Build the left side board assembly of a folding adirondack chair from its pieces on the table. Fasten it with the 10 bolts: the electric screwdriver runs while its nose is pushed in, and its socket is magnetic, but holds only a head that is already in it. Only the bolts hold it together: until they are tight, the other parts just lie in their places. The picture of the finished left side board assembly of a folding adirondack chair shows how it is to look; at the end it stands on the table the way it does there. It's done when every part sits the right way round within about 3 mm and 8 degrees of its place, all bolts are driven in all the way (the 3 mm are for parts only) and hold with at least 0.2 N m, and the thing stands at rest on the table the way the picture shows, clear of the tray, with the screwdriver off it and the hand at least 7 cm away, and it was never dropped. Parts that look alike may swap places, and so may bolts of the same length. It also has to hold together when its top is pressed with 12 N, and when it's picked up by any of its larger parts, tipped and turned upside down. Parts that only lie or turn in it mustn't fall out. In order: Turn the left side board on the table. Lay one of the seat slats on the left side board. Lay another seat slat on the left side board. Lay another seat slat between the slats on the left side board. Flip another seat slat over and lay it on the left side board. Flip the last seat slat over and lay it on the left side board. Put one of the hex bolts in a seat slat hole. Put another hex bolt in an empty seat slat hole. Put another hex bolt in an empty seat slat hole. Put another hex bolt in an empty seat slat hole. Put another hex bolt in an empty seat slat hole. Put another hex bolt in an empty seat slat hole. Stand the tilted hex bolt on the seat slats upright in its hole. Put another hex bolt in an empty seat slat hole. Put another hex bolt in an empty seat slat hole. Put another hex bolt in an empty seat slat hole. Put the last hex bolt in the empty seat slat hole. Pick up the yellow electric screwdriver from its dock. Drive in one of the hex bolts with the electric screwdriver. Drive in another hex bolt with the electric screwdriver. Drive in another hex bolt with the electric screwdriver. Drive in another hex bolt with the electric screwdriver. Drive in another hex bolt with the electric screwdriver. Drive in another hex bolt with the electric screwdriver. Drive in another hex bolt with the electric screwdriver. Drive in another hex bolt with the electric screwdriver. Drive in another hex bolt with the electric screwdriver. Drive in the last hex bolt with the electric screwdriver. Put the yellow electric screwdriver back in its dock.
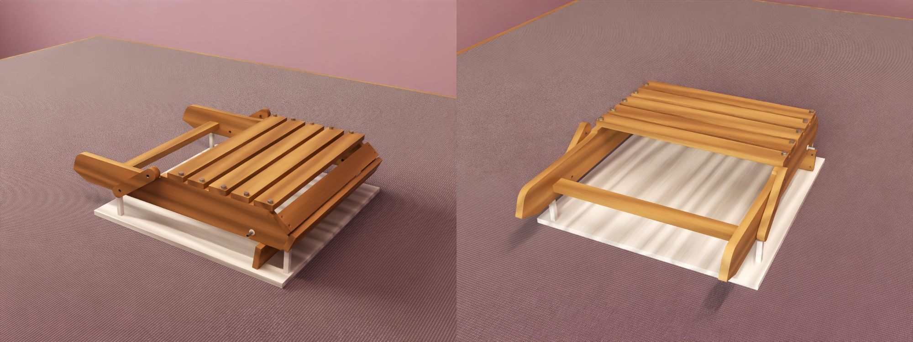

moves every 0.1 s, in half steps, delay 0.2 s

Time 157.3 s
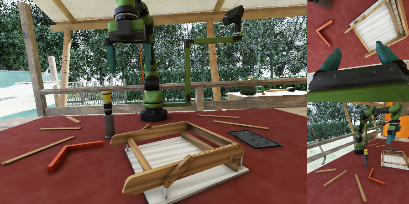C510 R484500360500600500600500497094e494441437

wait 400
R500502500
R501508496500498500500
R501518492500494500460
R501536485500486500460
R503554478500480500460
R505568472500476500460
R504578468500474500472
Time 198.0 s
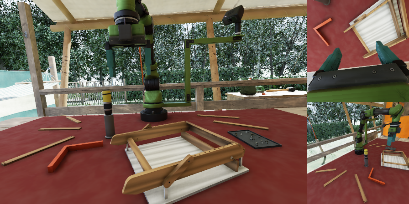C510 R484504358500600500600500502089e493442435

R504582468500472500500
R504580468500472500500
R503570472498474499500
R501558477498480499500
R501540485500488500500
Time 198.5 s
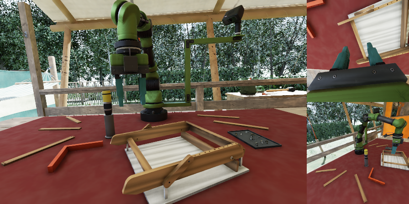C510 R485525350500600501596500527046e492449424

R501522490500492500500
hold
R501502498
hold
hold
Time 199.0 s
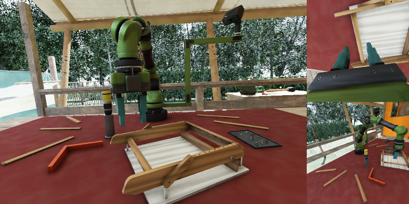C510 R485534346500600501592500538046e490453419

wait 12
R501508498
R502518494
R508534490
R510548482
R511560480
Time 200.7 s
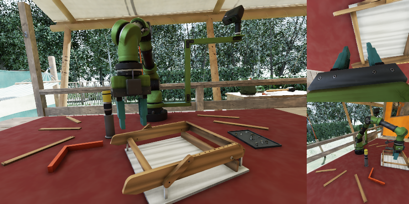C510 R486537345500600501593500538046e490454418

R510564482498498499500
R508556488
R504544493
R501528496
R501518498
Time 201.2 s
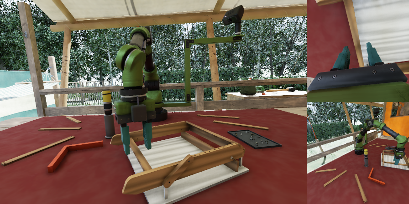C510 R488552341500600500592500539046e491461411

hold
R500502500
R500500500500500500492
hold
hold
hold
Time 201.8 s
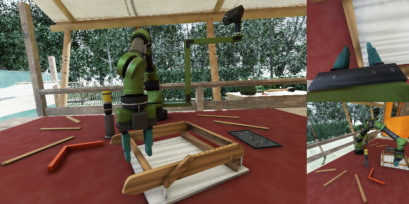C510 R488556341500600500592500539046e491463410

R500500500500500500492
hold
R500500500500500500492
hold
R500500500500500500492
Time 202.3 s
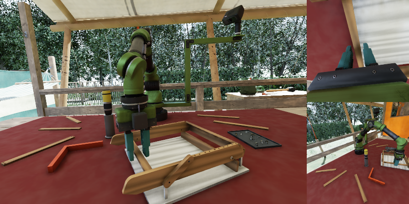C510 R488556341500600500592500539024e491463410

hold
R500500500500500500493
hold
hold
hold
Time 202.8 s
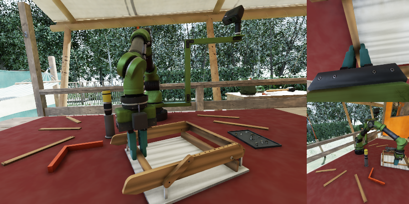C510 R488556341500600500592500539016e491463410

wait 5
R501500498
R501498496500496500500
R504498493500490500500
R508498488500484500500
R511500487500476500500
R512498483500474500500
R514498483499472502500
R514498482499472502500
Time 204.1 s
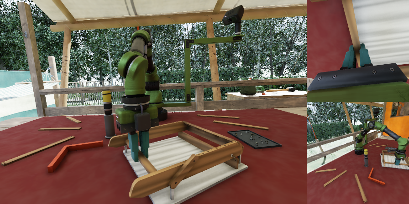C510 R489556339500600500589499546016e491465408

R514500482500472500500
R516500484500472500500
R519498485500472500500
R519500485500472500500
R519500487500472500500
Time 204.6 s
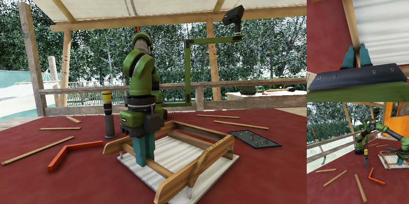C510 R494556333500600501573500568016e491469405

R519498487500472500500
R519498487500472500500
R521498488500472500500
R521498488500472500500
R522500490500474500500
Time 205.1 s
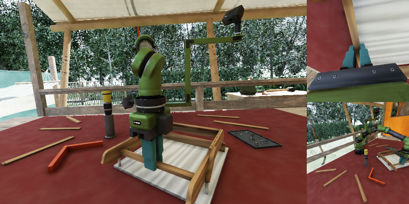C510 R499556330500600501553499585016e493473402

R521498492498474499500
R521498492498472499500
R523500493498472499500
R525500495500472500500
R525500495500472500500
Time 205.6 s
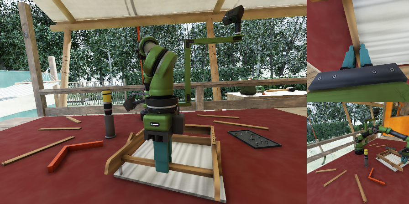C510 R505556327500600501531499595016e495476401

R524500497500472500500
R522500497500474500500
R520500498500476500500
R517498499498482499500
R513498500498486499500
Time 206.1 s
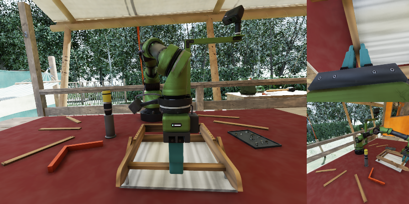C510 R511556326500600501509499600016e498478399

R507498498500490500528
hold
hold
hold
hold
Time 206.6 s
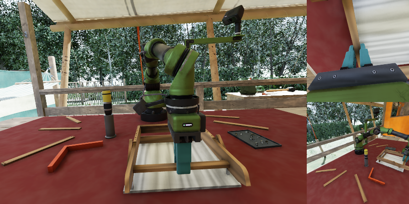C510 R514556326500600501497499600016e499479399

hold
hold
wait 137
R500498500
R500490500
R500478500
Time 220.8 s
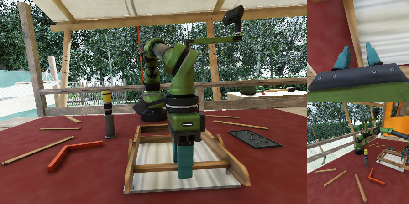C510 R514555326500600501496499600044e499479399

R500464500
R502454501
R504448506500502500500
R513452517500504500500
R524464531500506500500
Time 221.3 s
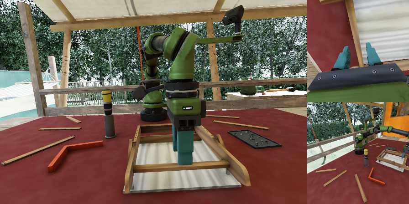C510 R514548326500600501496499600044e500476400

R536476545500510500500
R545488561500512500500
R553496570500514500500
R556498575500514500500
R558498575503514499500
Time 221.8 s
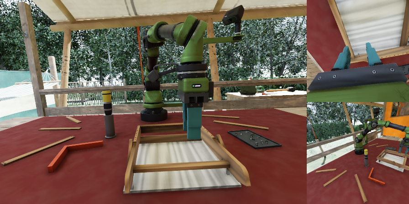C510 R522539336500600500503500600044e501464408

R558500574503514499500
R558500574500516500500
R558498574500516500500
R556498573502514501500
R556500573502514501500
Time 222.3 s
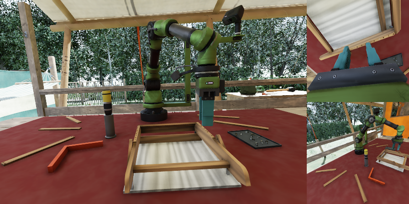C510 R539539358500600500519500598044e506452421

R557500571500514500500
R557500571500514500500
R556500573500514500500
R556500575501514498500
R556498573501514498500
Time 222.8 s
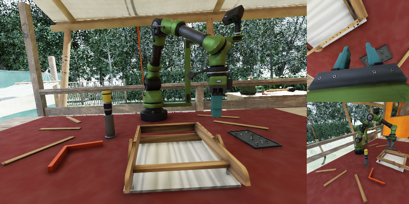C510 R553539375499600500531500595044e511446431

R556498573502516501500
R556498573502516501500
R557498571500514500500
R557500571500514500500
R558500574500514500500
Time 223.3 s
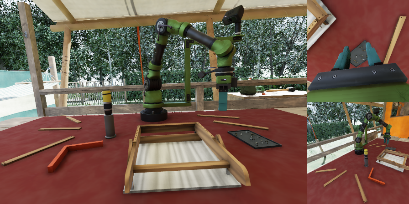C510 R570539397500600500545500589044e516443438

R558498574501514498500
R556498573501514498500
R550500567500514500500
R544500558502512501500
R535498543502510501500
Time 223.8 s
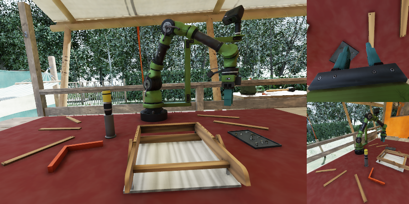C510 R585538415500600500556500583044e523443444

R522498528
R512500514501502498500
hold
R500500500500500500500
hold
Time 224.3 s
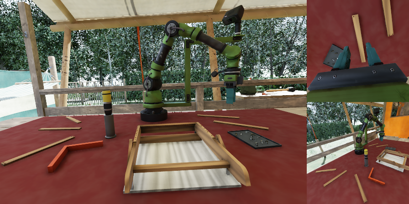C510 R593538426500600500562500579044e527444446

R500500500
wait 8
R503508499
R505518497
R511532493
R518548489
R523564487
R524574485
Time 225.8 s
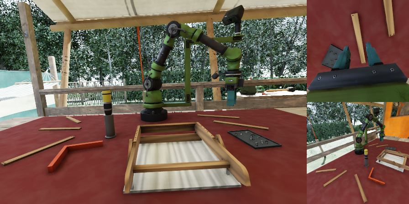C510 R594542425499600500562500579044e530446444

R522570484
R518560489
R513544494
R506530496
R503520499
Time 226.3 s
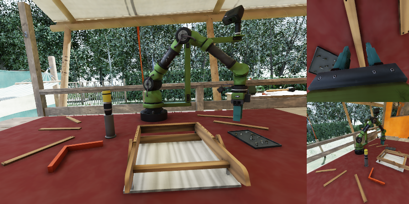C510 R600560421499600500562500579044e540456437

R500516500
R500510500
R500506500
hold
R500502500
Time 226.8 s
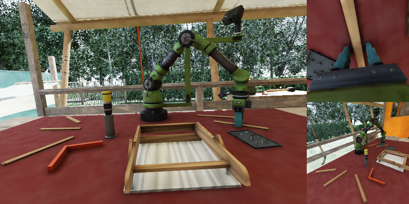C510 R601566421499600500562500579044e543459436

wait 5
R500498500
R500498500500500500460
R500498500500500500460
R500498500500500500460
hold
R500500500
hold
hold
hold
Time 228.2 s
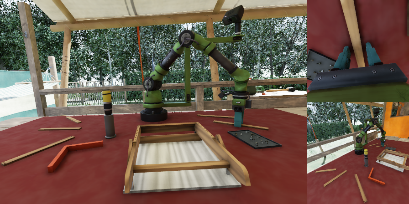C510 R601566421500600500562500579044e543459436

hold
R500500500500500500470
hold
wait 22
R498496499
R498488499
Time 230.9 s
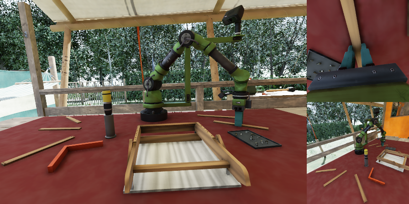C510 R601566421500600500562500579021e543459436

R490478492500508500500
R478470482500518500500
R462464469500532500500
R445460455500544500500
R432462444500554500500
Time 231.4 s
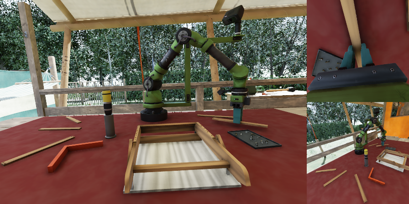C510 R597560418500600500569500573021e540456437

R425464440499560502500
R423464439499562502500
R425464440500562500500
R425464440502560501500
R423464439502560501500
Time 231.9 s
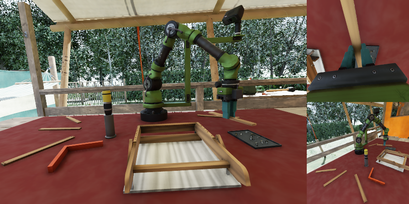C510 R580551404500600500595500533021e527447439

R424466437500562500500
R423470439499562502500
R423474439499560502500
R423482439500560500500
R425490440500562500500
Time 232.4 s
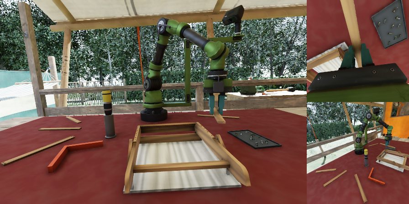C510 R557541386500600500595500469021e518443440

R424496442499562502500
R423500439499560502500
R423500439500560500500
R423500439500562500500
R425500438498562499500
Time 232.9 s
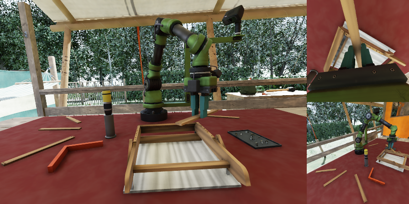C510 R536539370500600501562501422021e514444435

R428504443497558501500
R435508447499552502500
R448514458500540500500
R466520470498528499500
R480520483498516499500
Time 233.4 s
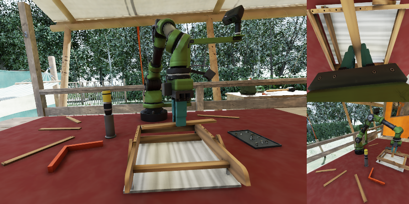C510 R518540356500600501517501401021e512449426

R494518494
R500510500
R502504501
hold
R500500500
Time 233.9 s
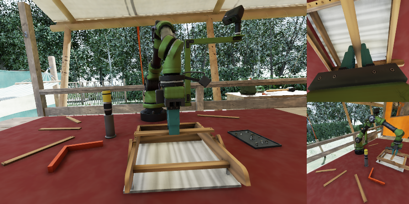C510 R513544352500600500503500400021e512452422

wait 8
R500502500
R498504499
R497508501
R497512501500502500500
R497514501
R497510501
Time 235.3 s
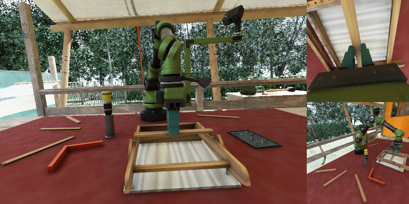C510 R513545352500600500503500400021e512453421

R500506500
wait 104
R500502500500500500515
R500502500500500500513
hold
hold
hold
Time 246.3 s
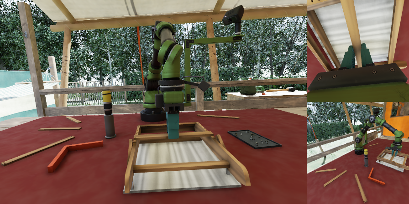C510 R513547352500600500503500400021e512453421

hold
R500498500
R500492500
R498484499
R491472501
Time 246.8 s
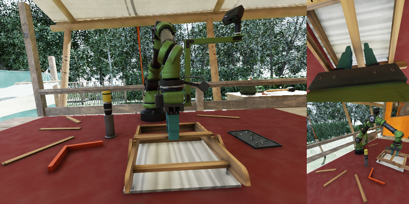C510 R513547352500600500503500400034e512453421

R478466503500500500510
R456468507
R434472510502502501500
R418480513
R408486517500502500500
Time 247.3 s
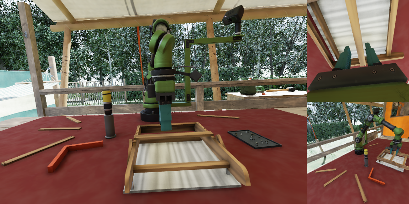C510 R505540353500600500503500400044e509450423

R405490522
R403490525500502500500
R405490528
R407490529
R409492529499502502500
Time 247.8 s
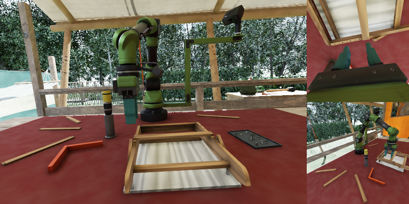C510 R480536359501600500501500400044e500447427

R410490532
R412488537500502500500
R412488539502502501500
R413490541502502501500
R414490544500502500500
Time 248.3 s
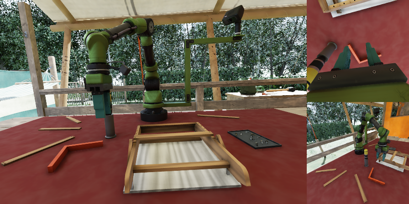C510 R456533368501600500499500400044e492445430

R418494547
R419500547500502500500
R421504550
R422506552
R425510558499502502500
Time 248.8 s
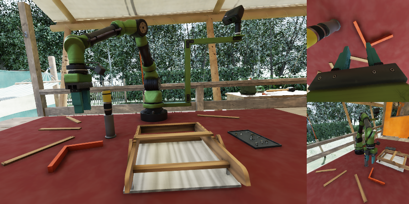C510 R433532381501600500497500400044e484445432

R426510560
R427510563502502501500
R427508563
R430510566500502500500
R432510568
